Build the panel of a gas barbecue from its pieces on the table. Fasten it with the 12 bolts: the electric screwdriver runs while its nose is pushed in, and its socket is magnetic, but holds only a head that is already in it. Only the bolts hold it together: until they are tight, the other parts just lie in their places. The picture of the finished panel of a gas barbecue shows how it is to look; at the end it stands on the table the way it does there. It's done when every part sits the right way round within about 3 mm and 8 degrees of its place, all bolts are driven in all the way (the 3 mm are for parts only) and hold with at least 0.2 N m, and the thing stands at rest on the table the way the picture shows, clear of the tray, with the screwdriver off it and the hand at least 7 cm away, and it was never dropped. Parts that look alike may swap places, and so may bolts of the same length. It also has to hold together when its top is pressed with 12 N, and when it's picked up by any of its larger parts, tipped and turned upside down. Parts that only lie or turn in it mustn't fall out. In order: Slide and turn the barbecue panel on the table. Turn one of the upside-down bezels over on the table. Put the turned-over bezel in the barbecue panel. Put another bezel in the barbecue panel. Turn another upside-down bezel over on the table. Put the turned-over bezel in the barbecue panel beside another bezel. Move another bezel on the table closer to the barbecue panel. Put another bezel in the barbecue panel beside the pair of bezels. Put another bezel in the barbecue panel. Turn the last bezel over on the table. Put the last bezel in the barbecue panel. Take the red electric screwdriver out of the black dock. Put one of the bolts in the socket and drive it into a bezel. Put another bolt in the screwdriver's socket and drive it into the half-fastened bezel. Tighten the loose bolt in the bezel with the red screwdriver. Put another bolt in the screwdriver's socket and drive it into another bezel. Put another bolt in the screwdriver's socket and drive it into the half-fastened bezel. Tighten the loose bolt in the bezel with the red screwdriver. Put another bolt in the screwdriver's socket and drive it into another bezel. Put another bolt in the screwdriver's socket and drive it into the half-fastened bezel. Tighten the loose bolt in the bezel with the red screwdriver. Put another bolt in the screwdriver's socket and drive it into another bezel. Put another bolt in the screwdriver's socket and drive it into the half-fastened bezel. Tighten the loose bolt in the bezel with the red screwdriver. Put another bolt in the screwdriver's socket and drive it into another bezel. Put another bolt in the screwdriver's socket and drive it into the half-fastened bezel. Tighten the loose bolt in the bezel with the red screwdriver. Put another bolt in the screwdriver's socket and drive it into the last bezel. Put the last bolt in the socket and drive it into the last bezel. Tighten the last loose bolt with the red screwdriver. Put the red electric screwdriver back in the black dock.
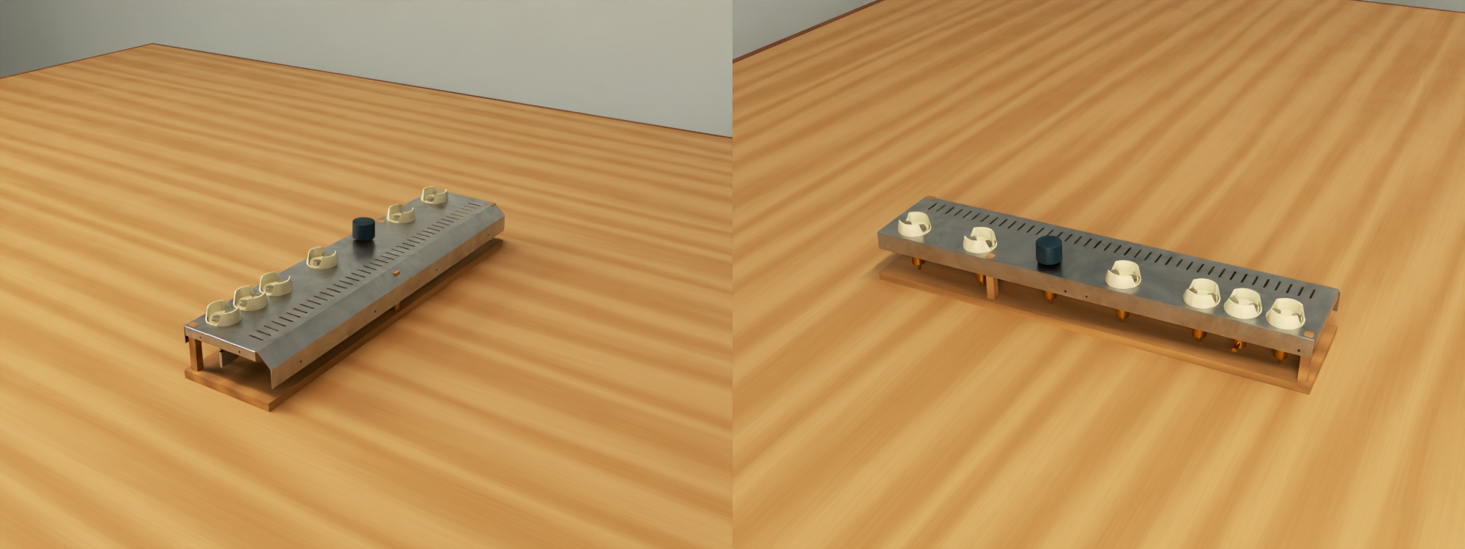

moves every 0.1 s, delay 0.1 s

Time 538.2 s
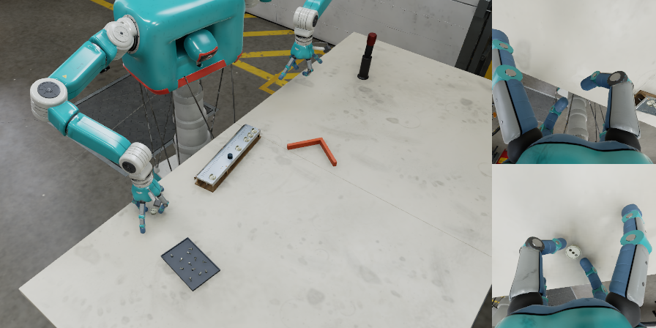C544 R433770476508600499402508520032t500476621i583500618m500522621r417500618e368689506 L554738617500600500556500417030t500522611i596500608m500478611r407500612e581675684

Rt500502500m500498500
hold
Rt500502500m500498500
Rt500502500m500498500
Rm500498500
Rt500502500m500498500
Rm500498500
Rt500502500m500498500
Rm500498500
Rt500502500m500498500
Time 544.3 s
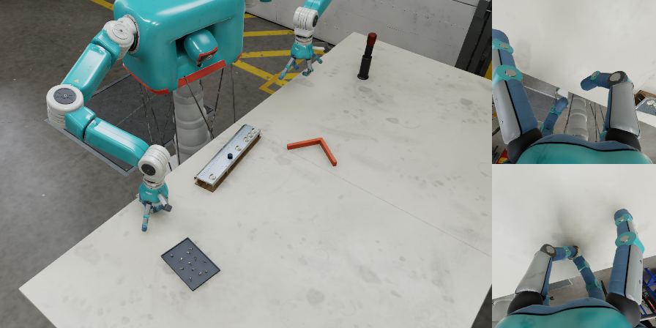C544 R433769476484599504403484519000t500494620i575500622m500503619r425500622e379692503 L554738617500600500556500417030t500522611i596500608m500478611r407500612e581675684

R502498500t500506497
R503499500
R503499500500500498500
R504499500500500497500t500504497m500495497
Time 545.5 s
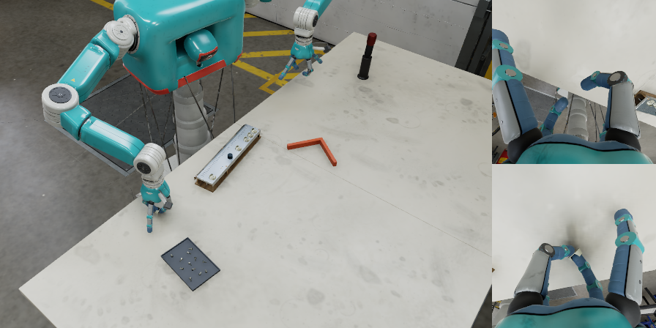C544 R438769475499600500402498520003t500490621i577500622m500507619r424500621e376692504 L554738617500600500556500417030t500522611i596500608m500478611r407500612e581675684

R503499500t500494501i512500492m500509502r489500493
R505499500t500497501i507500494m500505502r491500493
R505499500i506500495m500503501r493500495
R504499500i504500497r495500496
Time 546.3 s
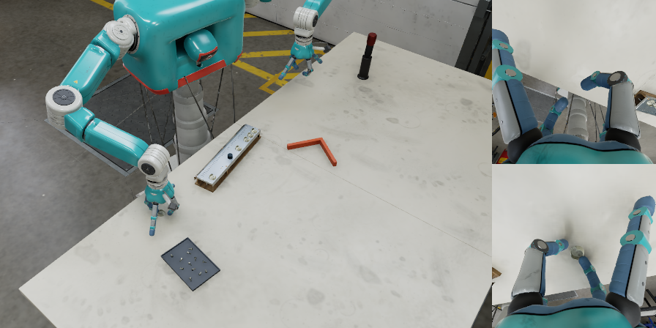C544 R441770474499600500402499520027t500480623i593500611m500520623r404500609e379693503 L554738617500600500556500417030t500522611i596500608m500478611r407500612e581675684

R499497500
R497494501t500497500m500503500
R497487501
R498482501500500499500t500497500m500503500
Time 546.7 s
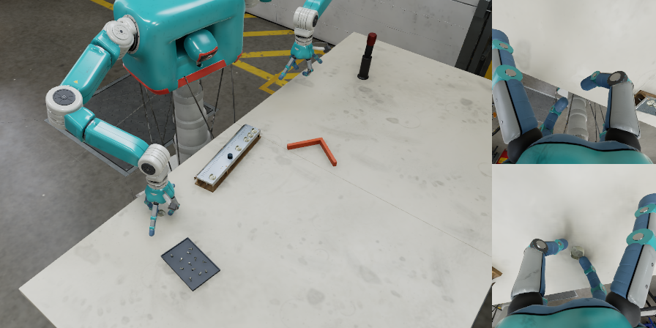C544 R441769474499600500402499520030t500478623i596500609m500521623r404500609e378693503 L554738617500600500556500417030t500522611i596500608m500478611r407500612e581675684

R499482500
R499486500
R500491500
hold
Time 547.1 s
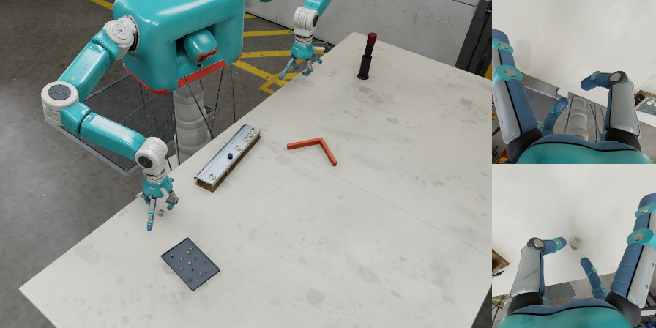C544 R440763474500600500402500520035t500475623i596500608m500524623r404500609e377690503 L554738617500600500556500417030t500522611i596500608m500478611r407500612e581675684

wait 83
Rm500501500
Rt500494502m500506502
Rt500480504m500521504
Rt500465503m500536503
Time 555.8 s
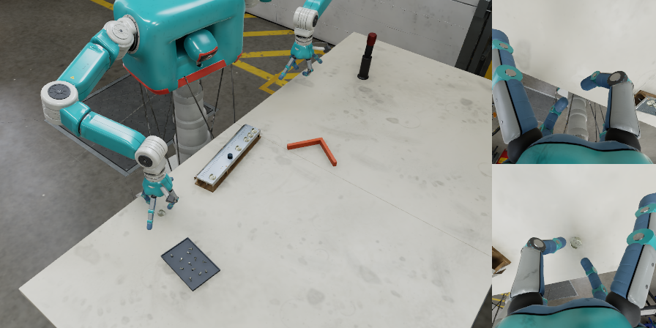C544 R440762474500600500402500520038t500474624i596500608m500526623r404500609e377689503 L554738617500600500556500417030t500522611i596500608m500478611r407500612e581675684

Rt500461498m500540498
Rt500472496m500530496
Rm500516496
hold
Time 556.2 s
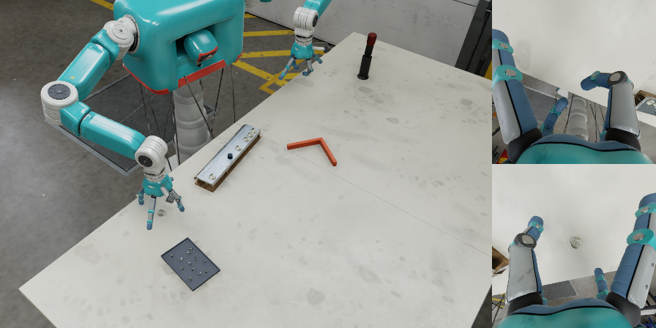C544 R440762474500600500402500520121t500432625i596500608m500566625r404500609e377689503 L554738617500600500556500417030t500522611i596500608m500478611r407500612e581675684

Rt500498499
hold
hold
hold
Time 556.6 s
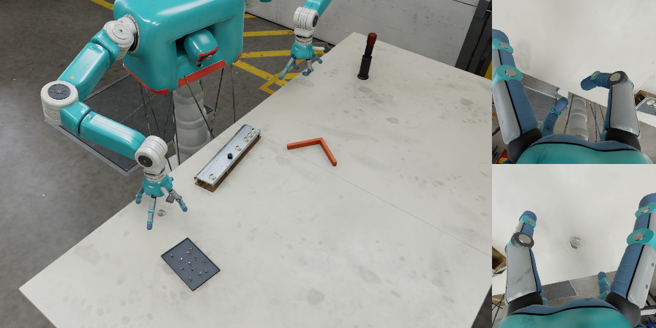C544 R440762474500600500402500520126t500427623i596500608m500572623r404500609e377689503 L554738617500600500556500417030t500522611i596500608m500478611r407500612e581675684

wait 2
Rt500502500m500498500
R499498501500502500500t500504501m500496501
R499499501500506500500t500509503i497500503m500488504r502500501
R499499500500512500500t500513503i495500504m500481504r505500504
R500498500500518500500t500515503i495500504m500477504r505500504
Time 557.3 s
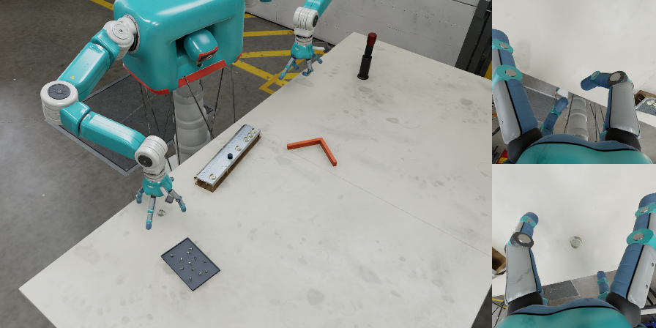C544 R440762475500600500403500524123t500431624i596500609m500568625r405500610e377689503 L554738617500600500556500417030t500522611i596500608m500478611r407500612e581675684

R499498501500524500500t500510501i495500504m500485501r505500504
R499499501500528500500t500508500i495500504m500489500r505500504
R498498501500530500500t500504499i495500504m500494499r506500504
R498498501500530500500t500506498i494500504m500492497r506500504
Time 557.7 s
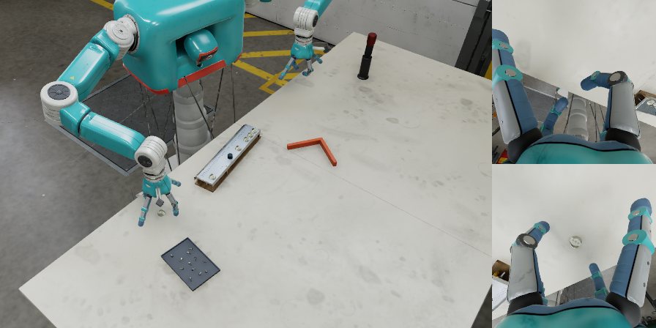C544 R440762475500600500417499555087t500447627i590500614m500547628r411500614e376690503 L554738617500600500556500417030t500522611i596500608m500478611r407500612e581675684

R498498500500530500500t500507498i494500504m500493497r506500504
R498499500500531500500t500512497i494500503m500489495r506500503
R498499500500531500500t500516496i494500503m500486495r505500503
R498499501500530500500t500517496i495500503m500484494r504500502
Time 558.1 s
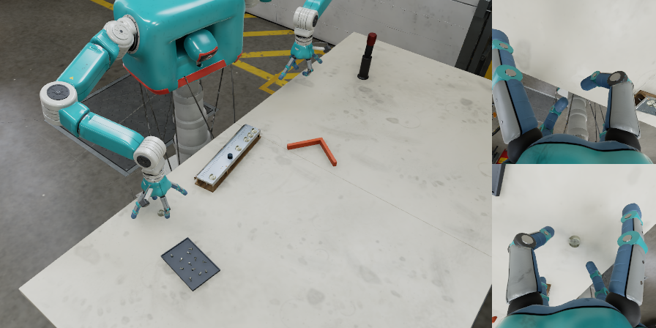C544 R439762474500600501450499587067t500456624i583500618m500537624r418500619e376690503 L554738617500600500556500417030t500522611i596500608m500478611r407500612e581675684

R499499501500528501500t500511497i494500503m500490497r504500502
R499499501500524500500t500507496i496500502m500492496r503500501
R500499500499518500500t500504497i498500501
R499499500500512500500t500506495i499500500m500488484r502500501
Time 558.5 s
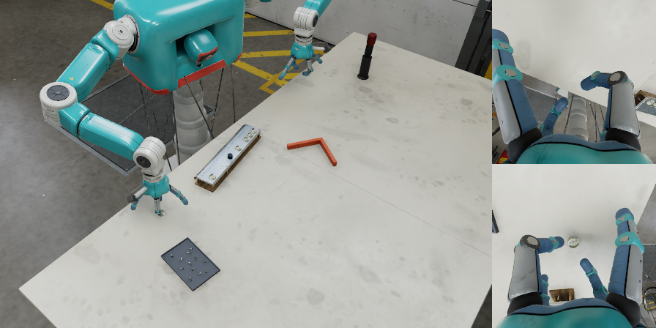C544 R439763475500600501490499599036t500473620i576500622m500522619r423500621e375691504 L554738617500600500556500417030t500522611i596500608m500478611r407500612e581675684

R499498501500506500500t500500495i520500487m500504494r480500487
Rt500500495m500507497r480500487
R500498500t500500495
R500498500500500500500t500500498
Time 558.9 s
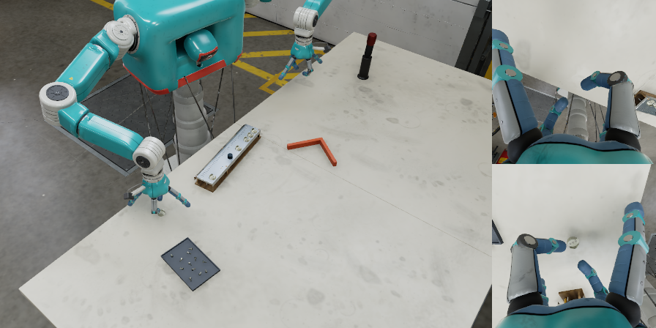C544 R439763475499600501502499600030t500476614i590500614m500520610r410500613e375691504 L554738617500600500556500417030t500522611i596500608m500478611r407500612e581675684

hold
Ri501500499
hold
hold
Ri501500499
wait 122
R500499501
R500503501
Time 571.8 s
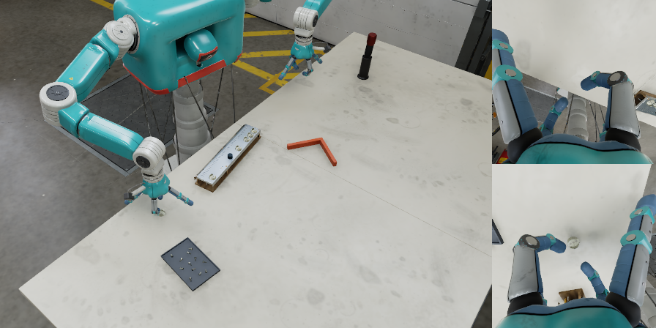C544 R439763475499600501502499600034t500476612i595500610m500524611r404500609e375691504 L554738617500600500556500417030t500522611i596500608m500478611r407500612e581675684

R500508501
R500514501
R501518502
R501517502
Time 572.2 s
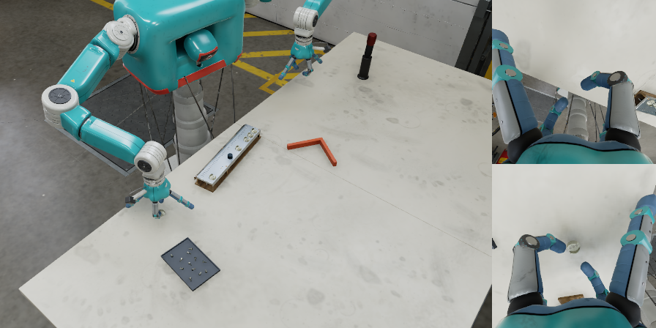C544 R439768475499600501502499600034t500476612i595500610m500524611r404500609e376693504 L554738617500600500556500417030t500522611i596500608m500478611r407500612e581675684

R500513500
R499508500
R500504501
hold
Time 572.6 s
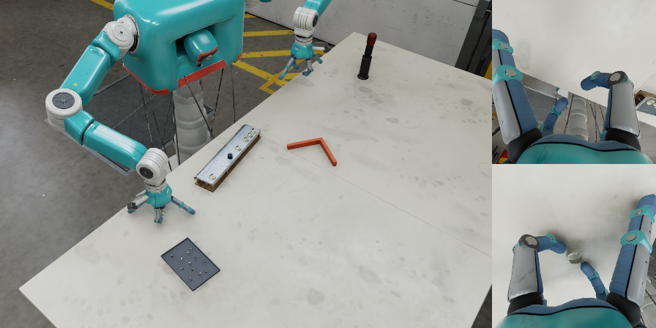C544 R439773475500600500502500600034t500476611i595500610m500524611r404500609e377696504 L554738617500600500556500417030t500522611i596500608m500478611r407500612e581675684

R499502501
Rt500503501m500497501
Rt500504501m500496501
hold
Rt500504500m500495500
R499502502m500495500
Rt500503500
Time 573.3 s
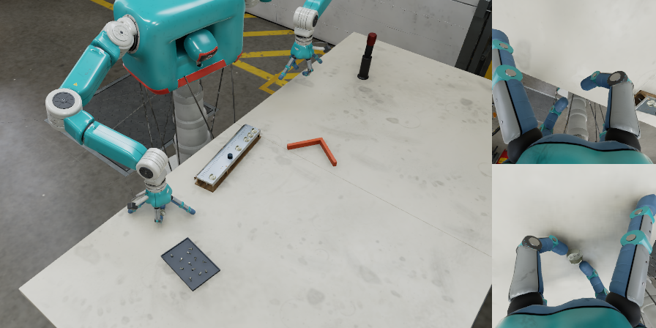C544 R439773475500600500502500600027t500480611i595500610m500521611r404500609e377696504 L554738617500600500556500417030t500522611i596500608m500478611r407500612e581675684

Rt500503501m500496501
Rt500503501m500496501
R499501501t500503501m500496501
Rt500504500m500495500
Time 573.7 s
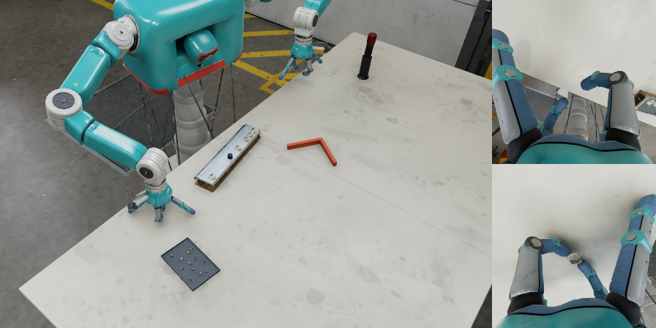C544 R440773475500600500502500600020t500483611i595500610m500516611r404500609e377696504 L554738617500600500556500417030t500522611i596500608m500478611r407500612e581675684

Rt500500499i501500499m500498499
Rt500501498i499500501m500496497r502500502
Ri497500503r504500504
Rt500503499i496500503m500496498r505500504
Ri496500503r505500504
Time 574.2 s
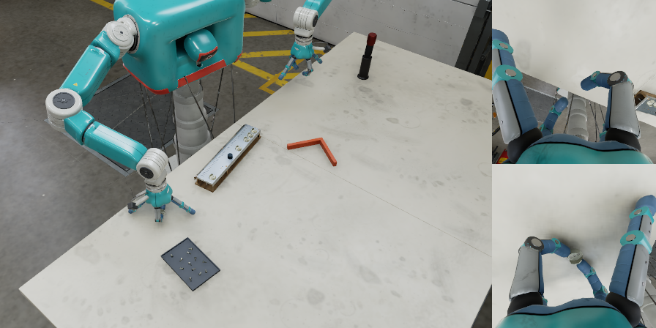C544 R440773475500600500502500600018t500484610i593500611m500515610r406500611e378696504 L554738617500600500556500417030t500522611i596500608m500478611r407500612e581675684

Ri496500503r505500504
Ri495500504r505500504
R499501501r505500504
Ri495500504
hold
Ri496500503
hold
hold
hold
Ri495500503
hold
Ri495500504
Ri495500504
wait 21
R499501501
R499500501
R500499500e501496499
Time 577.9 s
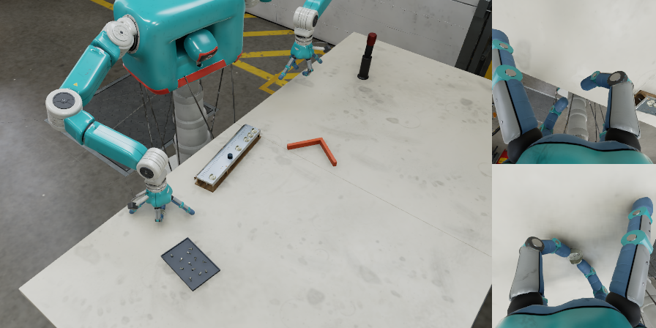C544 R440773475500600500502500600018t500484610i592500612m500515611r407500611e378696504 L554738617500600500556500417030t500522611i596500608m500478611r407500612e581675684

R500496500
R500491501m500495498
R501485503500499500500i496500503
R504476505500496500500i497500502r502500502
